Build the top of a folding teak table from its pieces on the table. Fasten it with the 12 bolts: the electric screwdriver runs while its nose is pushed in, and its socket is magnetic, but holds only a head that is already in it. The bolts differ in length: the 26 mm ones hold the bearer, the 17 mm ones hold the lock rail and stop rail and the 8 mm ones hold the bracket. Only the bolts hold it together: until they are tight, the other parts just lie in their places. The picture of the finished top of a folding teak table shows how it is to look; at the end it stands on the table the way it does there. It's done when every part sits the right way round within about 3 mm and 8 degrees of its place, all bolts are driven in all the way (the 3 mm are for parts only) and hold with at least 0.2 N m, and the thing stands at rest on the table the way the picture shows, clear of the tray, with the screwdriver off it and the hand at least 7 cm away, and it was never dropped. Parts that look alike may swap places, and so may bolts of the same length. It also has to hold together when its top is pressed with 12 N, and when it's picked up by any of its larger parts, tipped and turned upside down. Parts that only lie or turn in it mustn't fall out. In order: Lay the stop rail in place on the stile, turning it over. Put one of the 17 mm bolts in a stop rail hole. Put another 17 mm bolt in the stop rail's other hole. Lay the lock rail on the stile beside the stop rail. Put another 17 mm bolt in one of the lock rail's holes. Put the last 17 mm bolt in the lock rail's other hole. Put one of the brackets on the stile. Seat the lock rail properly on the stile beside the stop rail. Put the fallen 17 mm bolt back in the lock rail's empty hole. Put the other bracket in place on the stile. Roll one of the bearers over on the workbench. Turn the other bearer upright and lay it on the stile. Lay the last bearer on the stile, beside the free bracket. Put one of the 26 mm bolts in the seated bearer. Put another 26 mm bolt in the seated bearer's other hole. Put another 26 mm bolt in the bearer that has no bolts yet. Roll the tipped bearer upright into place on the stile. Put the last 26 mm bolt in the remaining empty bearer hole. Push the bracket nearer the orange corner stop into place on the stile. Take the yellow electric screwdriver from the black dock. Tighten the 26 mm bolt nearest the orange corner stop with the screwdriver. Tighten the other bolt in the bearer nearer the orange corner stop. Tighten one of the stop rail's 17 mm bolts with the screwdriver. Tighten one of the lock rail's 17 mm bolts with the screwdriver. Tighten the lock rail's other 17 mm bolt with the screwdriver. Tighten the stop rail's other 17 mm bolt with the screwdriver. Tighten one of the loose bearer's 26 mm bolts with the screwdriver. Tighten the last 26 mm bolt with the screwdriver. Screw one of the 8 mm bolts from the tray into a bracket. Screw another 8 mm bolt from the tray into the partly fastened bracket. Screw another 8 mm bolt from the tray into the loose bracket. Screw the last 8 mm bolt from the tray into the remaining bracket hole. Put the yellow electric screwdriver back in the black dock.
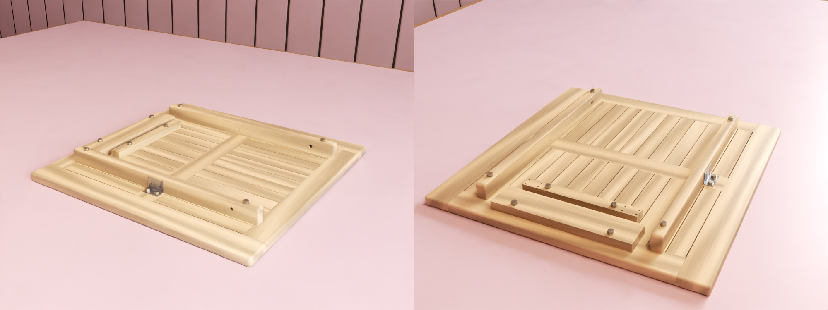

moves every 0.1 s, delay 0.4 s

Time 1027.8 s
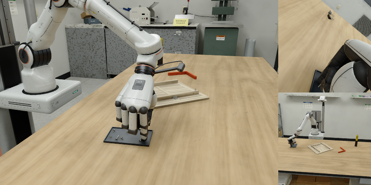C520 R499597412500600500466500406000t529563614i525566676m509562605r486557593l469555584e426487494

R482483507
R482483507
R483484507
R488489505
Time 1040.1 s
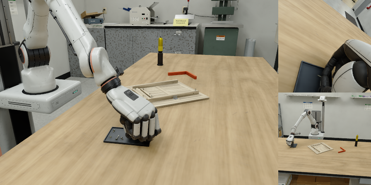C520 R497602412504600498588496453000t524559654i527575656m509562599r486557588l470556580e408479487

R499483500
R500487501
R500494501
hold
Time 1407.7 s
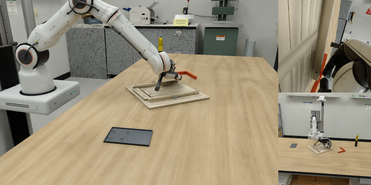C520 R549592558576545547447501585000t524552654i526581657m509561605r486557594l470555585e439494513

R498478499
R498477498
R499478498
R499486499
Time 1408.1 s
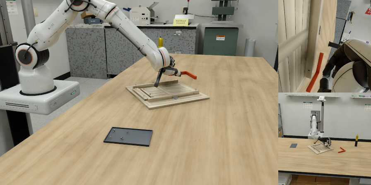C520 R548586557576545547447501585000t524552654i526581657m509561605r486557594l470555585e437491513

R499494500
hold
hold
hold
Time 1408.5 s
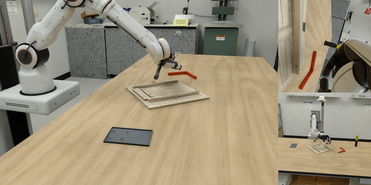C520 R547577557576545547447501585000t524552654i526581657m509561605r486557594l470555585e433487514

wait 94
R499497499499500499500
R500495500499499498500
R501493500498497495500
R502494500497496492500
R502495500495494489500
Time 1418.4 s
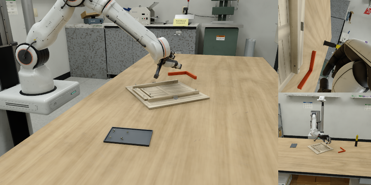C520 R547576557576545547447501585000t524552654i526581657m509561605r486557594l470555585e432487514

R502497501494493487500
R503498501494492485500
R504499500494492485500
R504499500494492485500
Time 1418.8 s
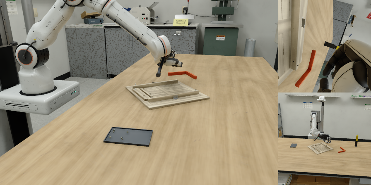C520 R548574557577541549444507583000t524552654i526581657m509561605r486557594l470555585e432486514

R504498501494492485500
R503498501494492486500
R503498501494492486500
R503498501494492485500
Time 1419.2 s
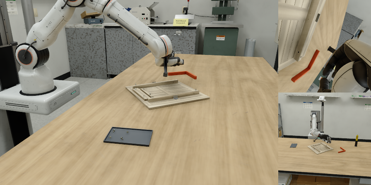C520 R550573558579529555439528574000t524552654i526581657m509561605r486557594l470555585e433487514

R503498501494492485500
R503498501494492485500
R503498501495491486500
R503498502495491486500
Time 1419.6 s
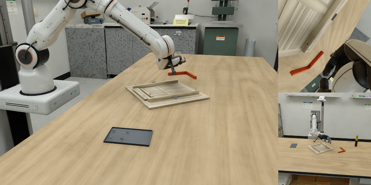C520 R552572559576516563438548562000t524552654i526581657m509561605r486557594l470555585e434488514

R503499501494492485500
R502498502494492485500
R502498502495491486500
R503498502495491486500
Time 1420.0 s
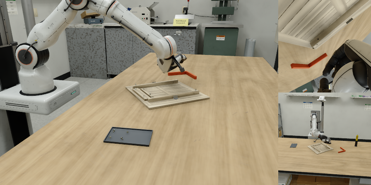C520 R553571560570506572444567549000t524552654i526581657m509561605r486557594l470555585e436490514

R502498501495491485500
R501497501495491485500
R502498501495492486500
R502499502495491486500
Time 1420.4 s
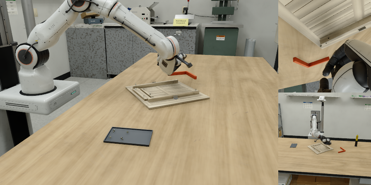C520 R554570562561498579453580537000t524552654i526581657m509561605r486557594l470555585e438492514

R502499502495491486500
R501498502495491486500
R501498502495491485500
R501498501495491485500
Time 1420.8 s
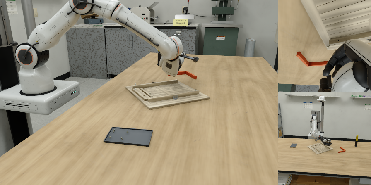C520 R555570563546492588470593523000t524552654i526581657m509561605r486557594l470555585e440495514

R501498501495491486500
R501498501495491486500
R501499502495490486500
R501499502495490486500
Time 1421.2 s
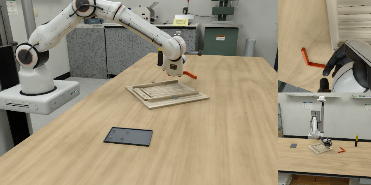C520 R555570564530491595489599513000t524552654i526581657m509561605r486557594l470555585e442497514

R500499501495490486500
R500499501495490486500
R500499501495491486500
R500498502496490486500
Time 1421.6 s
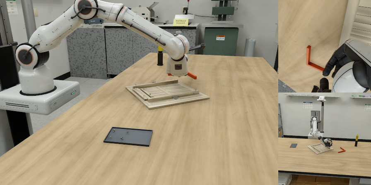C520 R555570565513494599510599505000t524552654i526581657m509561605r486557594l470555585e444500514

R500499501496490487500
R500500501495490487500
R500499502495490486500
R500499502496489486500
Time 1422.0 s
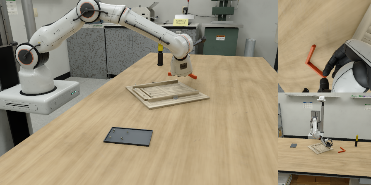C520 R555570566497501600531595500000t524552654i526581657m509561605r486557594l470555585e446503514

R500500501496489486500
R500500500495490487500
R500500500495489486500
R500501501496489487500
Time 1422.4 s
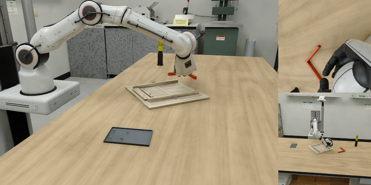C520 R555571567482511598550587500000t524552654i526581657m509561605r486557594l470555585e448505515

R500501501496489487500
R500499500496489487500
R500500500495489487500
R500501500495489487500
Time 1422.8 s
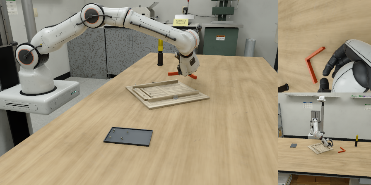C520 R555572567468523592566575504000t524552654i526581657m509561605r486557594l470555585e450509515

R500500500496489487500
R499501500496489487500
R499501500496489487500
R500500500496488487500
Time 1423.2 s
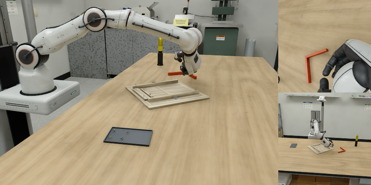C520 R555574567459537583578561512000t524552654i526581657m509561605r486557594l470555585e451512516

R501501500495488487500
R501501500495488487500
R500501499495488488500
R500501498496488488500
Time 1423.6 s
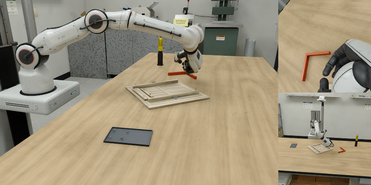C520 R555575567454551572586545523000t524552654i526581657m509561605r486557594l470555585e452514517

R500501499496488487500
R500501500495488488500
R501501500495488488500
R501501499495488488500
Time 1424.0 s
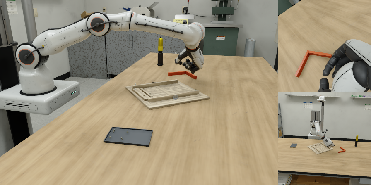C520 R555577566452565559588531536000t524552654i526581657m509561605r486557594l470555585e454517518

R501501498495487488500
R501500499496487488500
R501501499496488488500
R501501498495488488500
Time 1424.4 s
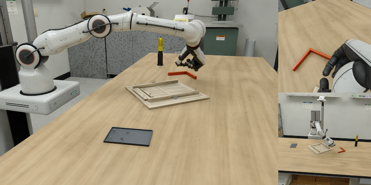C520 R556579565456578545584518551000t524552654i526581657m509561605r486557594l470555585e455519520

R501501498495487489500
R501501499495487489500
R501502499495487489500
R502501499495487488500
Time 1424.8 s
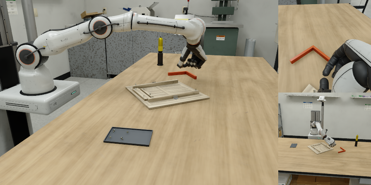C520 R558580564463587532576509564000t524552654i526581657m509561605r486557594l470555585e455520521

R502501498495487488500
R501500498494487489500
R502500498494487489500
R502500499495488490500
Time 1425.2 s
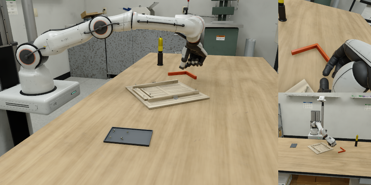C520 R560582563476595517561501579000t524552654i526581657m509561605r486557594l470555585e455521523

R501500498496490492500
R500500498497493495500
R499499499499496497500
R499499500
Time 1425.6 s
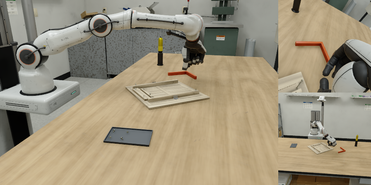C520 R562583561491599505544500590000t524552654i526581657m509561605r486557594l470555585e455519524

R499499499500500499500
hold
hold
hold
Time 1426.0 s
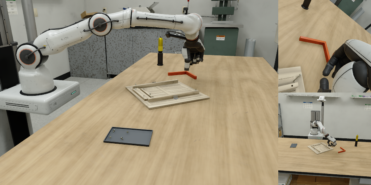C520 R563583561499600500533500594000t524552654i526581657m509561605r486557594l470555585e454517525

hold
hold
hold
hold
hold
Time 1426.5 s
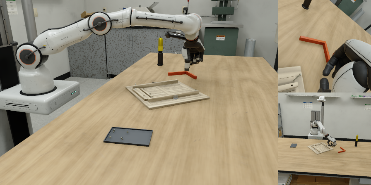C520 R563583561500600500533500594000t524552654i526581657m509561605r486557594l470555585e454517525

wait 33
Rt500501500i500499500
R497499499499501501500
R496499499498503503500
R494499499497506504500
R492500498496509506500
R490499497495512507500
R489501496494513508500
R489500497493513508500
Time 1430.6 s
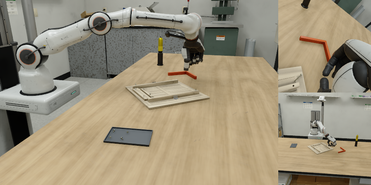C520 R562584560497600498536503593000t524553654i526581657m509561605r486557594l470555585e454517526

R489501497493514507500
R489500497493515506500
R489500496493515506500
R489501496492515506500
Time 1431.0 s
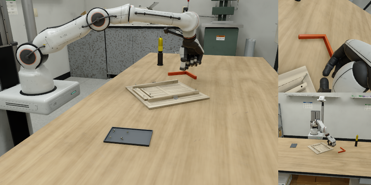C520 R558584559484598492551515584000t524553654i526581657m509561605r486557594l470555585e452512527

R489501496492515504500
R490500496493515503500
R491500496493515503500
R491501496493515502500
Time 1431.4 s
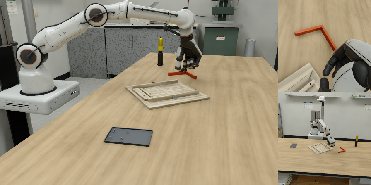C520 R553585557472595487567529568000t524553654i526581657m509561605r486557594l470555585e449508530

R491501496493515501500
R491501496492515500500
R492501496492515499500
R492501497493516498500
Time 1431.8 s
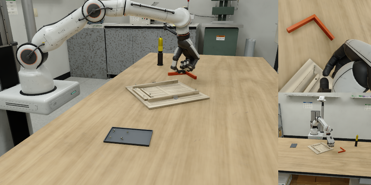C520 R549586555463592485579539547000t524553654i526581657m509561605r486557594l470555585e446503532

R493500496494516497500
R494500496494515497500
R495501496494515496500
R495501497494515494500
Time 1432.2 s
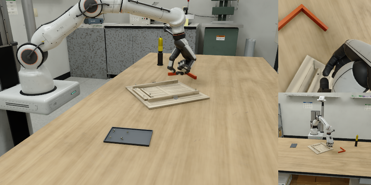C520 R545587554460590485588543522000t524553654i526581657m509561605r486557594l470555585e442498534

R495501497494515493500
R496500498495515493500
R496500498496514492500
R497500499497514490500
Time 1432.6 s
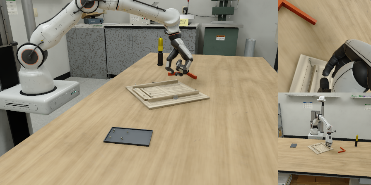C520 R543587552461591487592539499000t524553654i526581657m509561605r486557594l470555585e438493536

R497501500497513490500
R497501501498513489500
R498501502499513488500
R498501503500512487500
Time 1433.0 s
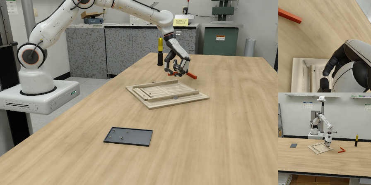C520 R542588551470595490592526472000t524553654i526581657m509561605r486557594l470555585e434489538

R498502504501511487500
R497501505501509488500
R498501505502508490500
R498501504502505493500
